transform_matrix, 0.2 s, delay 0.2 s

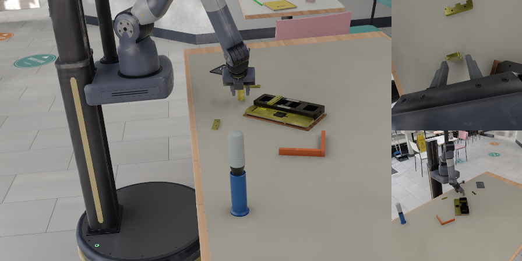R 417 -50 38, 9 55 -83, 99 -17 0, 40. Base. Camera 230 -1797 763, 1 90 -44, 100 -5 -8
matrix: 0.141 0.986 0.093 0.417 0.820 -0.170 0.546 -0.050 0.554 -0.001 -0.833 0.038; gripper: 0.040
base: 0.000 0.000 0.000

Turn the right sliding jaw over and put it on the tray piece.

matrix: 0.165 0.985 0.042 0.419 0.945 -0.171 0.281 -0.045 0.284 -0.007 -0.959 0.039
